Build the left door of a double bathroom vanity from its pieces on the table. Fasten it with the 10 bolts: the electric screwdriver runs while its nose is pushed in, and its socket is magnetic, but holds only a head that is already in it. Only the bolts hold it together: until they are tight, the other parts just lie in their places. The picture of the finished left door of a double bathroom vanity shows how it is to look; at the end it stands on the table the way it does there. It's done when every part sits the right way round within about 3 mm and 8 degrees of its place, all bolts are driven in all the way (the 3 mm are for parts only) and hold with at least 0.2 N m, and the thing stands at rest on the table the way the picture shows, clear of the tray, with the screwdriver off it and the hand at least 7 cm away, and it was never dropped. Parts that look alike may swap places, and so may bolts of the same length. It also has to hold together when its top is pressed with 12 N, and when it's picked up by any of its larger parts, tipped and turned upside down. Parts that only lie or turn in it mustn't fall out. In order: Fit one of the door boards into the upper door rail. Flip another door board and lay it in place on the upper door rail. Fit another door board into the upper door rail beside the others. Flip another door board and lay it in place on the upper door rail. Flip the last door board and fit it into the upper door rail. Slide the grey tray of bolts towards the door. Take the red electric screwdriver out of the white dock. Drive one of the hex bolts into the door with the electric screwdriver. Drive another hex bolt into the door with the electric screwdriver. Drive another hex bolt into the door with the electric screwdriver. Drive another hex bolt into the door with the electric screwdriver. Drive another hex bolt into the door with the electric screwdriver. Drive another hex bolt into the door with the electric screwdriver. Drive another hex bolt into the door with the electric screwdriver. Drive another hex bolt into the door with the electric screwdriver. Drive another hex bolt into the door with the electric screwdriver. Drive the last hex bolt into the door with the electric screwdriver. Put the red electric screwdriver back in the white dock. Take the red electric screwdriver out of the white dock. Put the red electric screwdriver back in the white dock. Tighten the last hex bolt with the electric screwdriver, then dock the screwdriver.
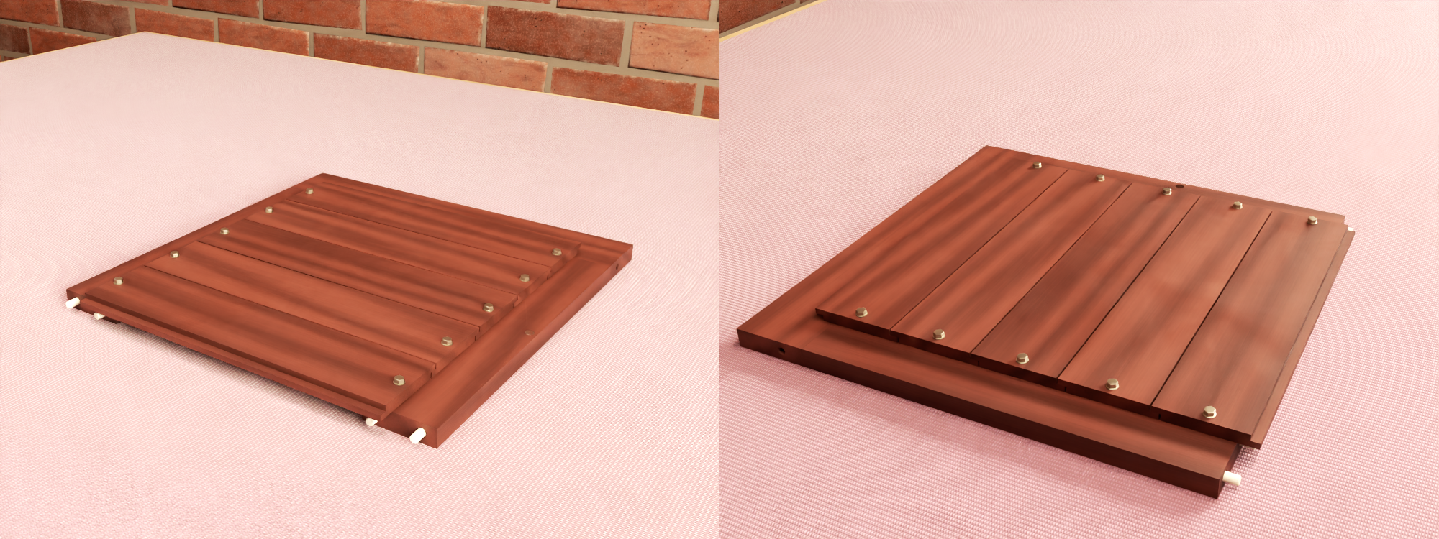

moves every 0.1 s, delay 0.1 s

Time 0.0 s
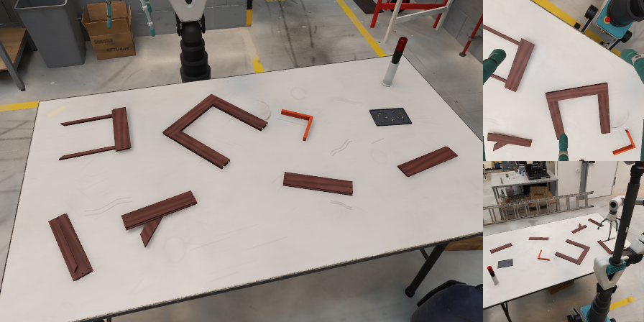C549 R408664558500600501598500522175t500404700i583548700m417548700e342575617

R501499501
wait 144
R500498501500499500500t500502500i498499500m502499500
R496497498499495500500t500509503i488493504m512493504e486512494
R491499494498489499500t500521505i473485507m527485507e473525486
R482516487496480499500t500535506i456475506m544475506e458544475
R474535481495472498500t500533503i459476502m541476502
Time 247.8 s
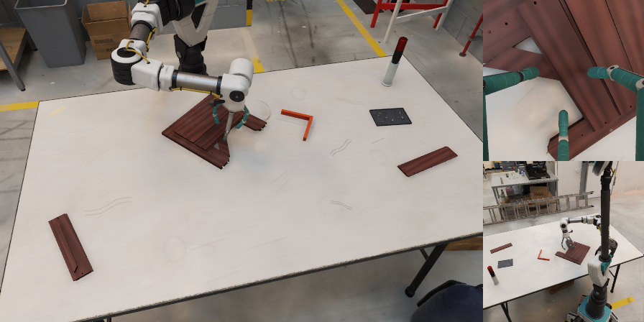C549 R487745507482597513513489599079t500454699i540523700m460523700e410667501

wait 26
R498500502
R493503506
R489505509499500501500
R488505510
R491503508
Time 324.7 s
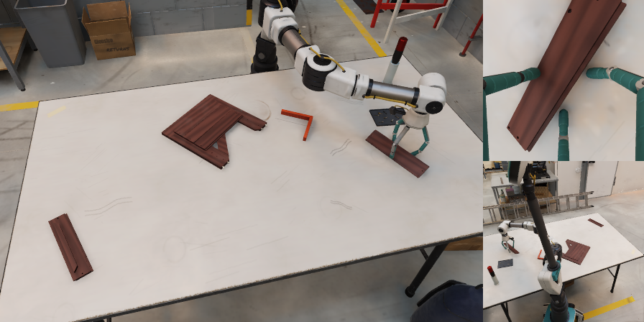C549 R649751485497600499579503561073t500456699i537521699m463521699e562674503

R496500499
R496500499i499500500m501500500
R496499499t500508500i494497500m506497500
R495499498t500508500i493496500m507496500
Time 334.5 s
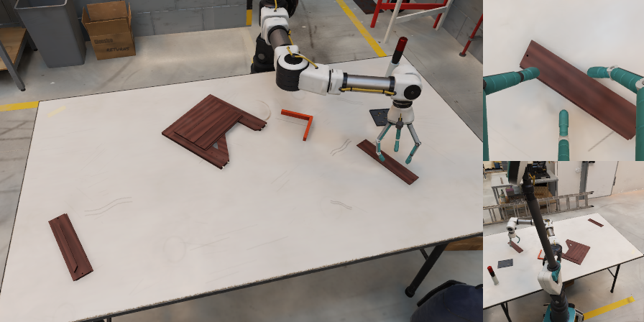C549 R639742471513595473440529575079t500454700i540523700m461523699e539670498

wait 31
R499499501
R498505501
R498511501
R497515501
R498515501
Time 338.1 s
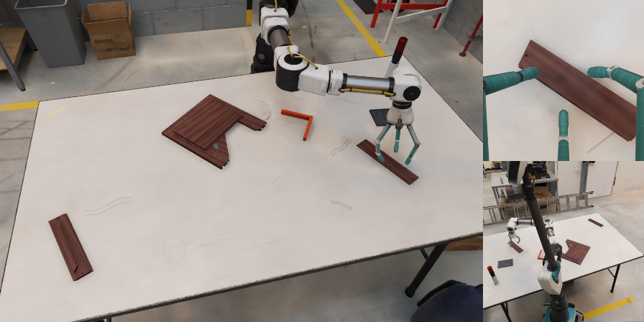C549 R639744471513595473441529575079t500454700i540523700m460523699e539671498

R498512501
R499510502
R499507502
hold
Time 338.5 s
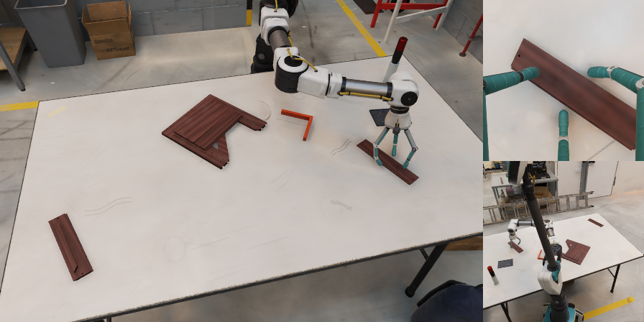C549 R638749471513595473441529575079t500454700i540523700m460523699e539672498

hold
hold
Rt500503500i497499500m502499501
Rt500508500i493496500m507496501
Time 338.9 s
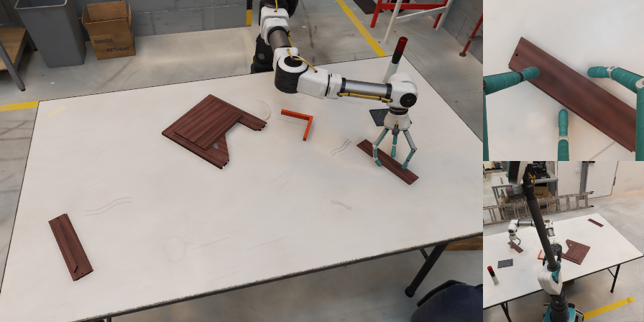C549 R638749471513596474441529575078t500454700i540523700m461522699e539672498

R500499500499500500500t500512500i489494500m510494501
Rt500504499i494497499m506497499
Rt500518496i477487494m523488494
Rt500510498i486492497m514493497
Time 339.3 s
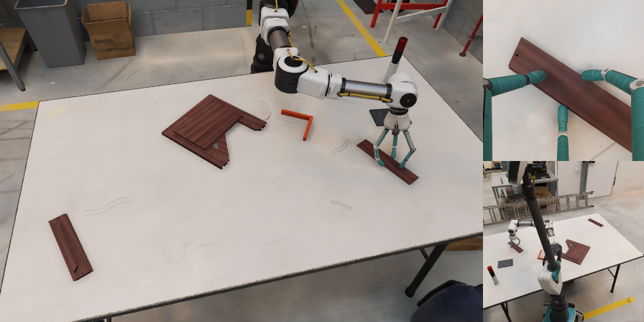C549 R638750471513595473440529575059t500464699i531518699m468517699e539672498

R499499501i489495498
Rt500492503i498504501m503504501
Ri498505501m503505501
Ri497506501m504505501
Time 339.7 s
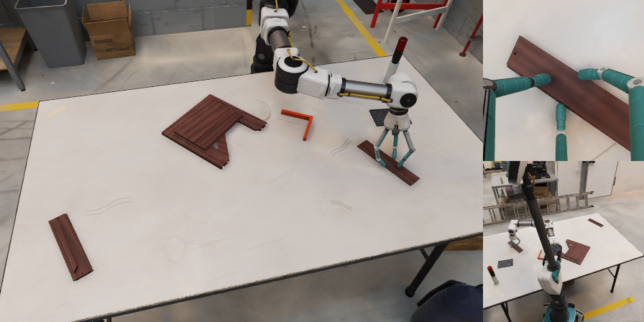C549 R638750471514595473440530575052t500470699i530513699m469514699e539672498

Rm504504500
Ri496505500m505503500
hold
R499500502i495504500
Ri495504500m506503499
hold
Ri494505500m507503499
Ri493505499
Rm507502499
Ri492505499m508502499
hold
R498497502i491505499
R498493502m509502499
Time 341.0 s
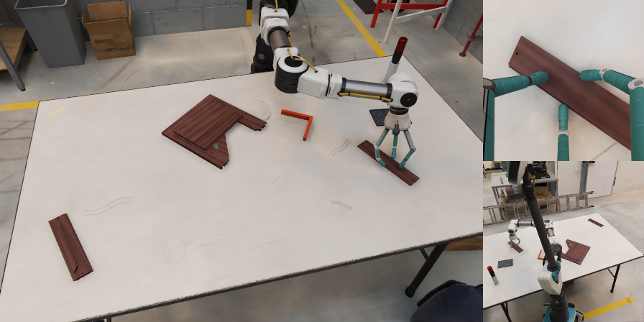C549 R639749471514595473440530575055t500468700i531516700m470517700e539672498

R499485502i490504499
R500477502m510499498
R500470502i490498499m510498498
R499470502i490496499m511497498
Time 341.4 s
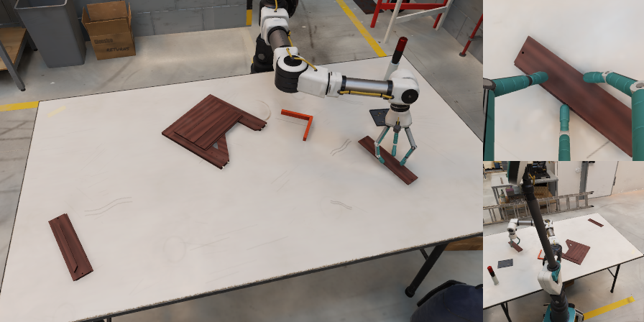C549 R638745471513595473440530575058t500468700i530522700m470520700e539671498

R499477501i489495498m511497498
Ri489494498m511496498
Ri488494497m511496497
Rm512496497
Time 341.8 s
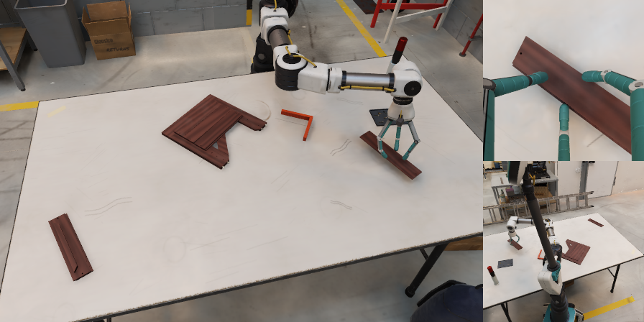C549 R638739471513595473440530575056t500468700i531519700m470518700e539669498

Ri487495497m512496497
hold
Ri486496497m513497497
hold
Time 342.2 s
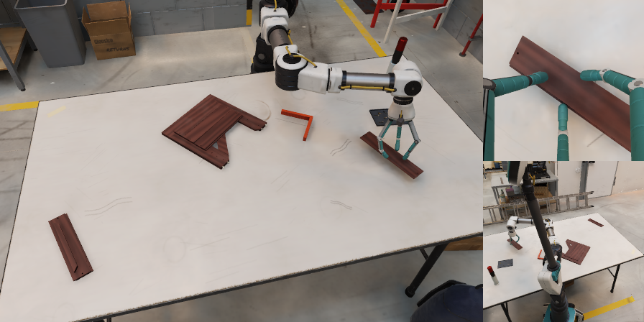C549 R638739471513595473440530575055t500468700i531517700m470516700e539669498

Ri485496497
Rm514497498
hold
Ri484497496m515498497
Ri484497496
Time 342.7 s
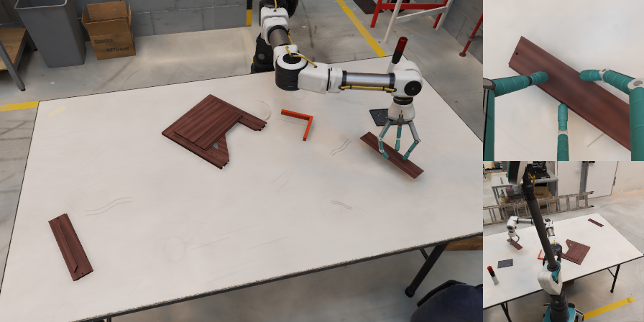C549 R638739471513595473440530575055t500468700i530516700m470516700e539669498

Ri483497496m516497497
hold
Rm517497496
Ri483498496m518497496
Ri482498496
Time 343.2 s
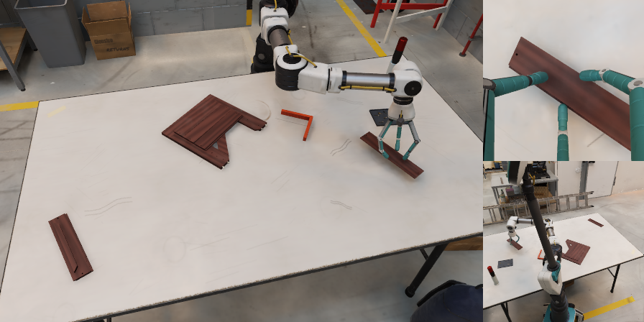C549 R638739471513595473440530575055t500468700i530516700m469517700e539669498

hold
Rm519497496
Ri481498496
Rm520497496
Rm520497495
Ri480498496m521497495
hold
Rm522497495
Ri479498496
hold
Rm523496495
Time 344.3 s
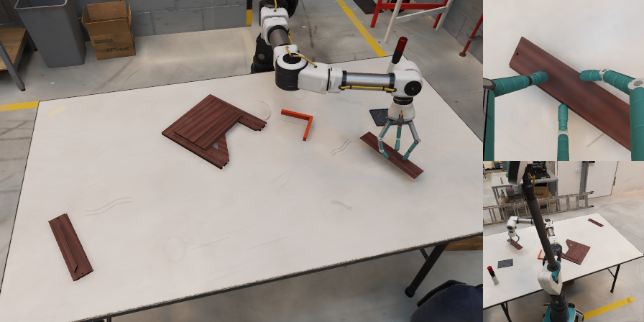C549 R638739471513595473440530575055t500468700i530516700m470517700e539669498

Ri478497495
Rm523496494
Ri477497495m524496494
hold
Ri476496494
Rm525496494
Ri475496494
hold
Rm526496494
R499493502i474496494
R499487502i474496493m527496493e502494501
R500481502i473496493
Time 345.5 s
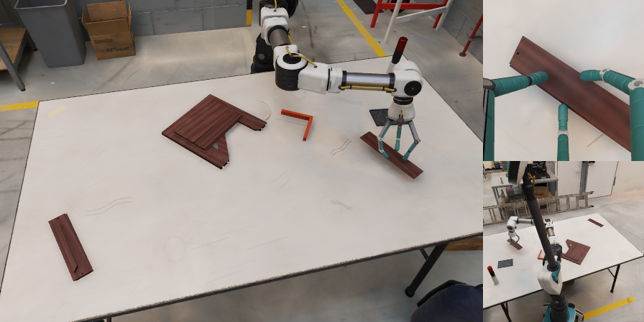C549 R638738471513595473440530575055t500468700i530517700m470517700e539669498

R500480502
R499485502m528496493
Ri472495493
Rm528495493
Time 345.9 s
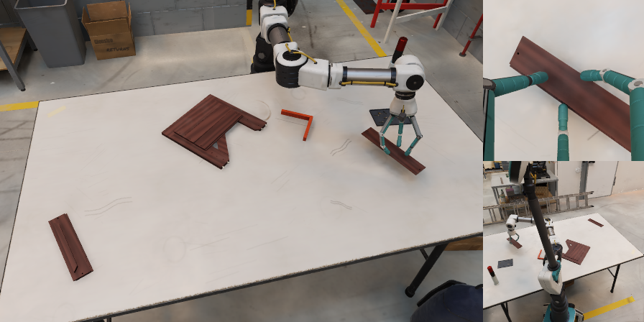C549 R638733471514595473441530575055t500468700i530517700m470517700e539667498

R499497501i471495492m529495493
hold
Rm529495492
Ri470495492m530495492
hold
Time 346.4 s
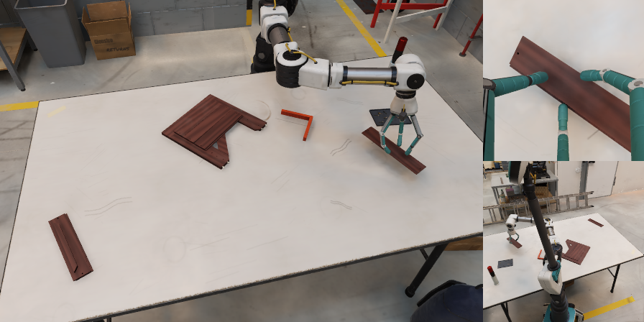C549 R638733471513595473440530575055t500468700i530517700m470517700e539667498

Ri470495491m531495492 B499500499
Ri469495491 B498501497
B497501495
B496501493
Ri468494491m532495491 B494502491
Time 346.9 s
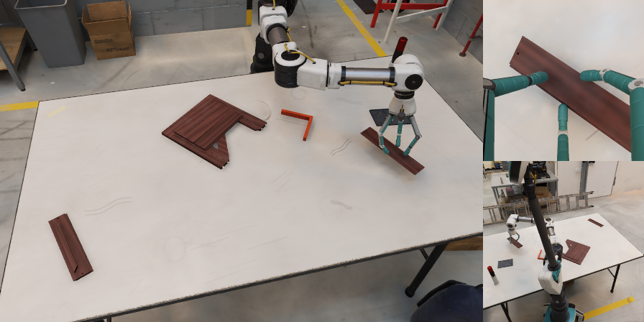C549 R636733470513595473441530575055t500468700i530517700m470517700e537667499

B493502489
Ri467494491m533495491 B492502488
B491502486
Rm534495491 B490503485
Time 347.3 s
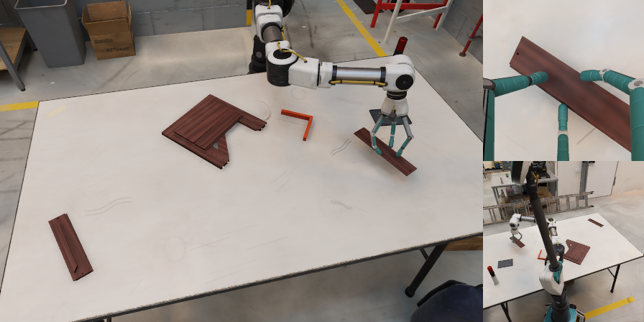C549 R629732469512595472443530577055t500468700i530517700m470517700e531667500

Ri466494490 B490503484
B490503484
Rm535495490 B489503484
Ri465494490 B489503483
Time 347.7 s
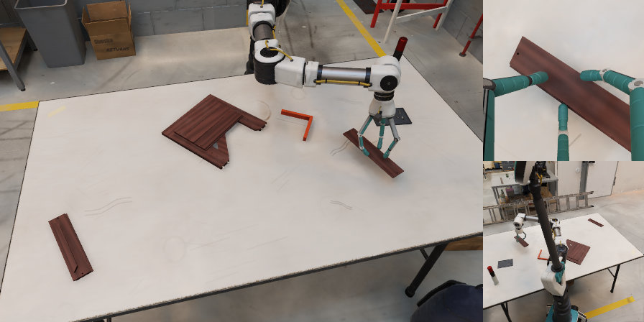C549 R618733468511595472447530579055t500468700i530517700m470517700e521667503

Rm535494490 B489503483
Rm536494490 B490503484
Ri464494489 B490503485
B491503485
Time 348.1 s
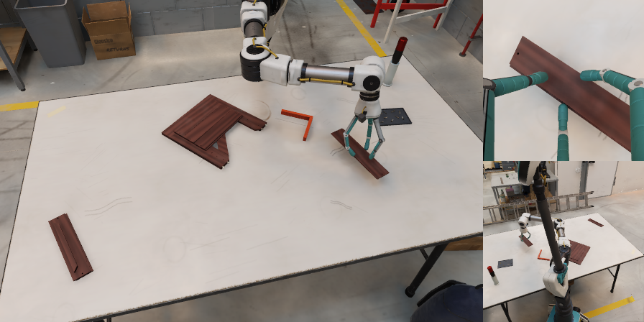C549 R605733467510595471451530582055t500468700i530517700m470517700e510667506

Ri463494489m537494489 B491503486
B492503487
Ri463493489 B493502489
Ri462493489m538494489 B494501491
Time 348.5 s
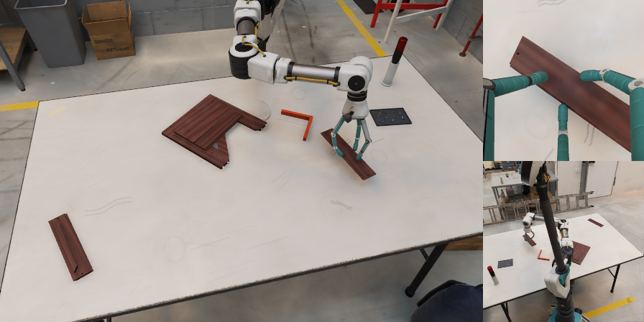C549 R595733466509595471454530584055t500468700i530517700m470517700e502667510

B495501493
Ri462493488 B497501494
Ri461493488m539494488 B498501496
B498501497
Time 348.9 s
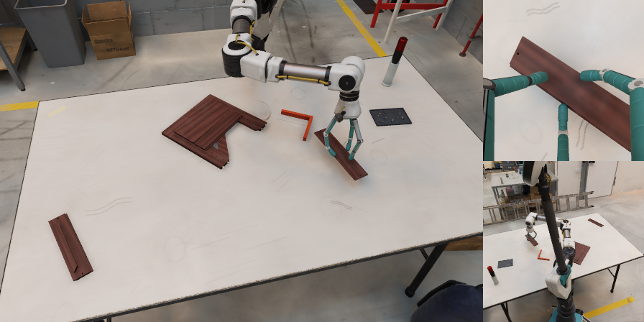C549 R589733466508595471456530585055t500468700i530517700m470517700e497667512

Rm540494488 B493502490
B483505473
Ri460493488 B471509455
Rm541494488 B463512442
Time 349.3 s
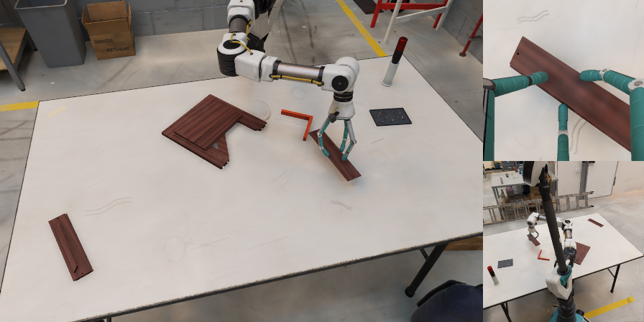C549 R581733466506595471459529586055t500468700i530517700m470517700e489667515

B460513438
Ri459493488 B463513443
B471510455
Ri459493487m542493487 B483506473
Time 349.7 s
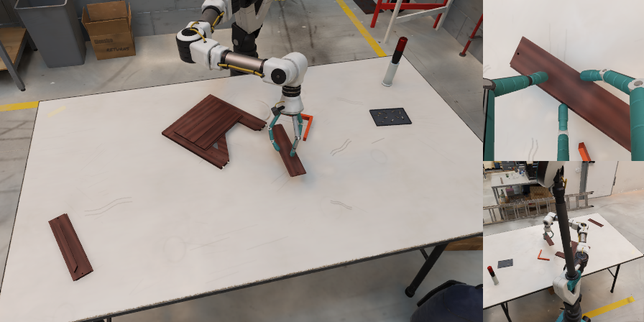C549 R537732471502595470474530592055t500468700i530517700m470517700e456667534

hold
Ri458493487
hold
Rm543493487
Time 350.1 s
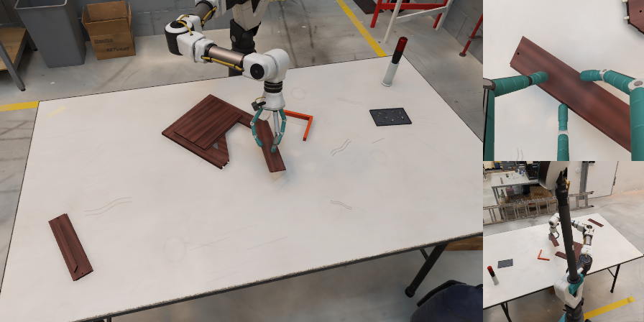C549 R526733474501595470478530593055t500468700i530517700m470517700e447667541

Ri457493487
hold
hold
hold
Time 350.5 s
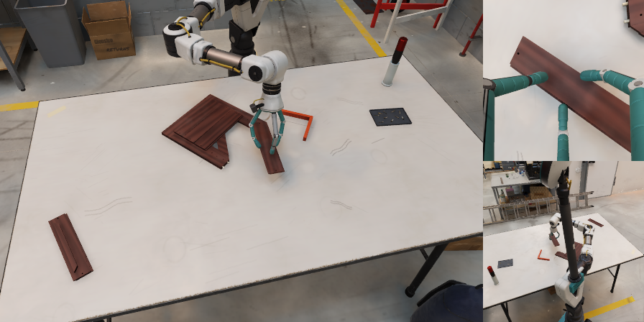C549 R526733473501595470478530593055t500468700i530517700m470517700e448667541

Rm544494487
hold
hold
hold
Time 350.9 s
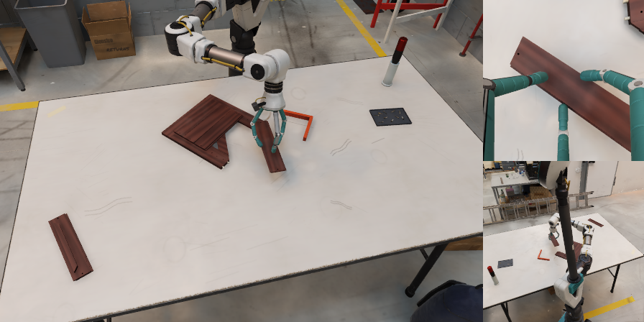C549 R526732474501595470478530593055t500468700i530517700m470517700e448667541

hold
hold
Ri456493487
hold
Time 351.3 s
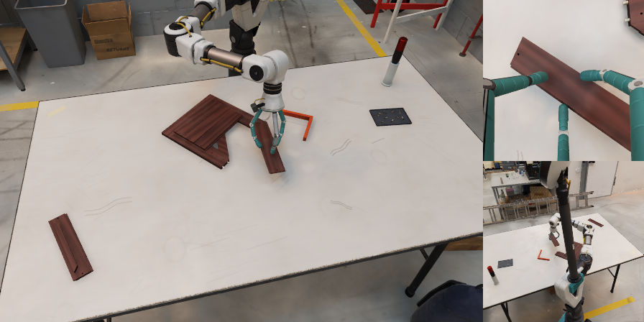C549 R526733474501595470478530593055t500468700i530517700m470517700e448667541

Ri456494487
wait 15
Rm544494486
Ri456494486
hold
hold
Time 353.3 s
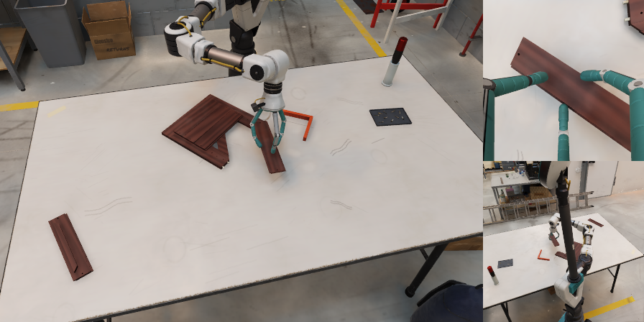C549 R526733474501595470478530593055t500468700i530517700m470518700e448667541

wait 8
Rm544493486
R499498502500501500500
R491499508500506500500
R481501515501513500500
R470502522501521500500
R463502527502526500500
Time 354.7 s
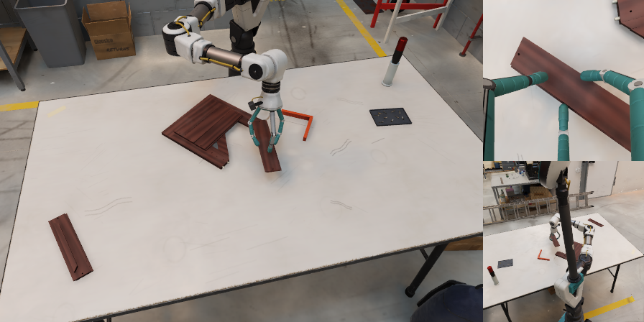C549 R522733476498595470485529595055t500468700i530517700m470518700e446667541

R459502530502529500500
R458502531501530500500
R457502531500530500500
R457503530500530501500
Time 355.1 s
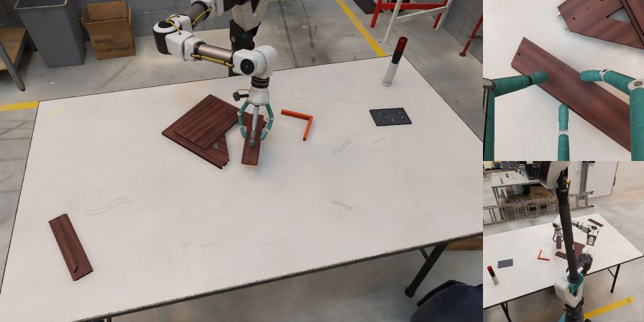C549 R509734485490596473516528595055t500468700i530517700m470518700e437668545

R457503530499530501500
R459504530499529502500
R467510525499524502500
R477516518499516501500
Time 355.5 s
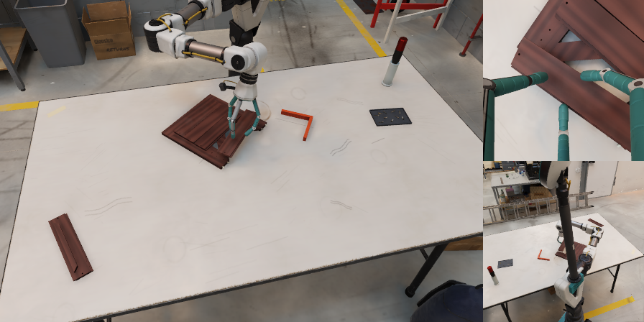C549 R495736495481595477545530584055t500468700i530517700m470518700e429669550

R488515510500509501500
hold
R499502502
hold
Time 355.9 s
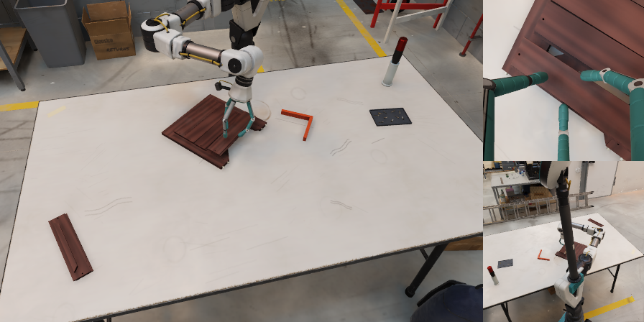C549 R491740498477595479554530579055t500468700i530517700m470518700e425670552

hold
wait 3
Ri455495486
hold
hold
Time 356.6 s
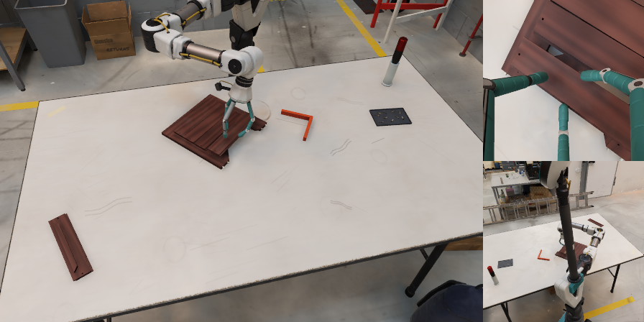C549 R491741498477595479554530579055t500468700i530518700m470518700e426670552

hold
Ri456493486
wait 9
Ri456492487
hold
hold
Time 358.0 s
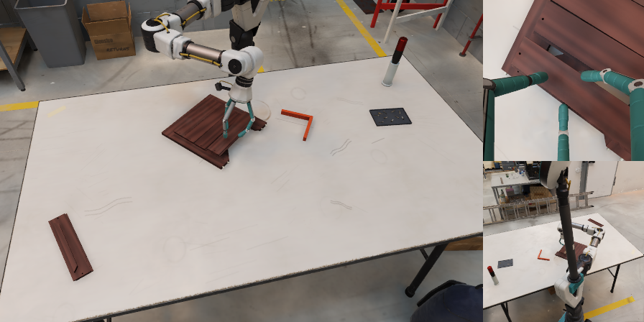C549 R491741498477595479554530579056t500468700i530518700m470518700e426670552

Ri456492486
hold
hold
Ri457492486
hold
hold
hold
Ri457491487
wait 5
R500500501
R500505501498501500500
R501510500497502501500
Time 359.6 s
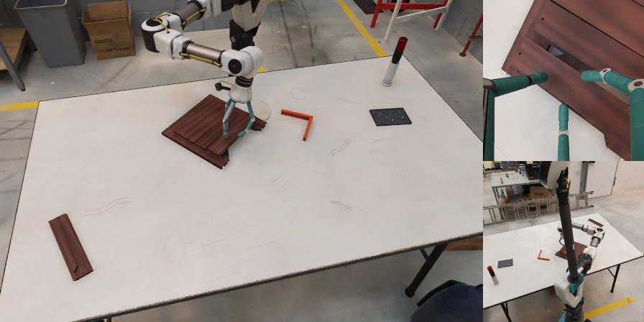C549 R491741498477595479554530579055t500468700i530518700m470518700e426670552

R501512501
R501510501
R500505501499501500500
hold
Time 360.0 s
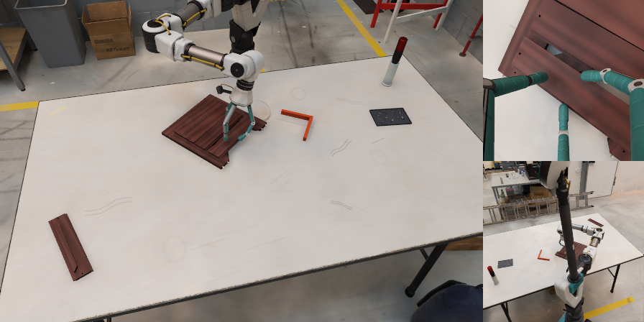C549 R491745498476594477555533577055t500468700i530518700m470518700e426670552

Rm543493487
hold
hold
Ri457490487
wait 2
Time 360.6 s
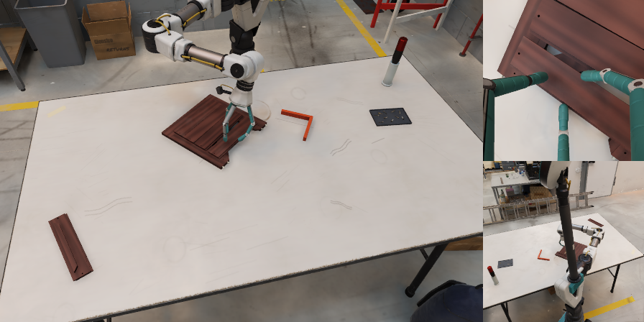C549 R491745498476594477555533576055t500468700i530518700m470517700e426671552

hold
hold
R500499501
Rt500496500i461494488m540495488
R499498500i462494488m539495488
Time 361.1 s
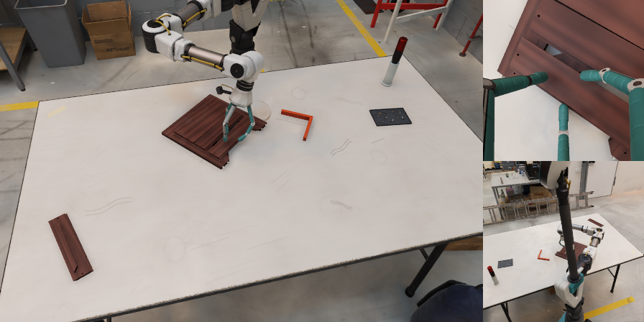C549 R491745498476594477555533576055t500467700i530517700m470518700e426671552

R499498500t500496500i463495488
R499498499t500496500i465496489m536496489
R499498499i465497489
Rt500495500i469499490m532498490
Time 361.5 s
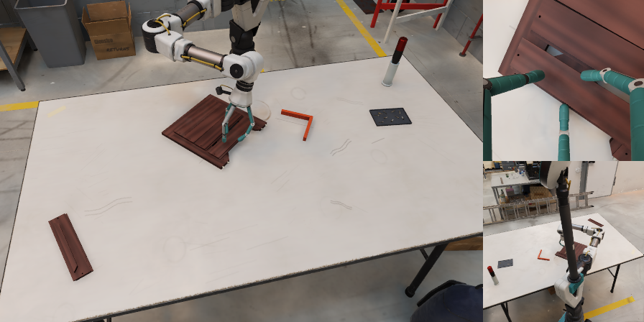C549 R490745497476594477555533576060t500462700i531518700m470519700e426671552

Ri470499491m530498491
Rm529498491
Ri471498492m528497492
Ri473498492m527496492
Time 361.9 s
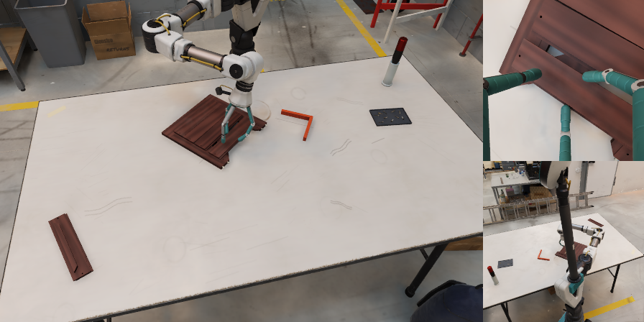C549 R490745497476594477555533576064t500458700i531520699m470522699e426671552

Ri474498493m526496493
Ri475498494m525496493
Ri476497494m523496493
Ri477497495m522495494
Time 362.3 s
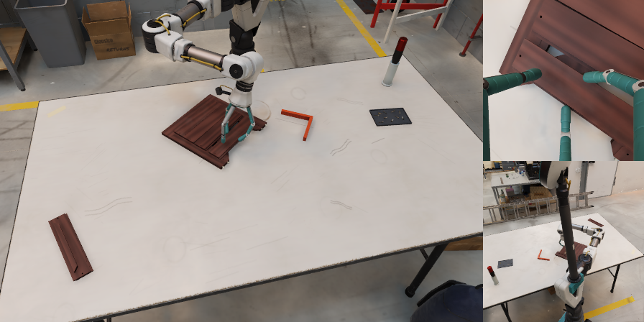C549 R490745497476594477555533576065t500458700i531521698m470522699e426671552

Ri479497495m521495495
Ri480497495m520495495
Rt500498500i483498496m517496496
Ri484498497m516497497
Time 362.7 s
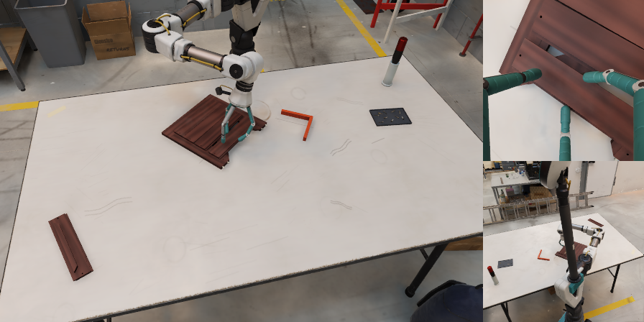C549 R490745497476594477555533576065t500457700i530521698m469521698e426671552

Ri486499497m515497497
Ri487499498m513498498
Ri489499498m512498498
Ri490499498m510498498
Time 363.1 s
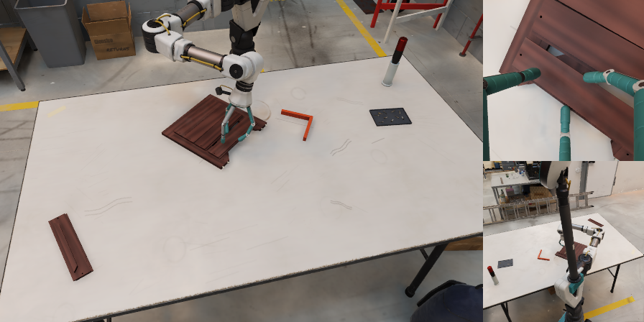C549 R490745497476594477555533576066t500456700i531522698m469521698e426671552

Ri492499499m509498499
Ri493499499m507498499
Ri495499499m506499499
Ri496499500m504499500
Ri498499500m502499500
Ri499499500m501499500
Ri501499500m499500500
Ri502499500m497500500
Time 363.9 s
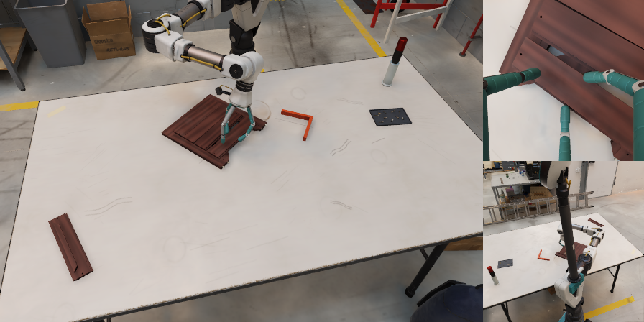C549 R490745497476594477555533576066t500456700i531522699m469521699e426671552

Ri505500501m495501501
Ri506501501m494501501
Ri505501501m495501501
Ri503501500m497501500
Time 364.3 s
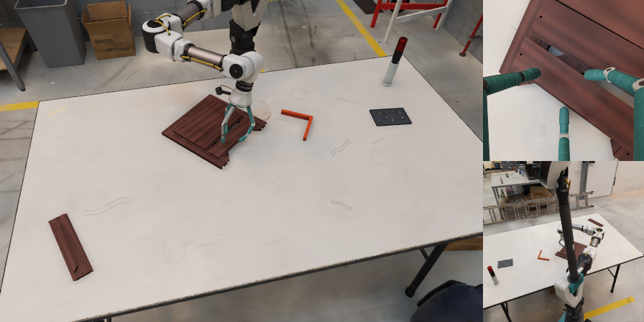C549 R490745497476594477555533576071t500456700i535521700m465521700e426671552

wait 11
R500498501t500498500i501501500m499501500
R501493501502498500500i502501500m498501500
R502486501505496501500
R507487500513488501500
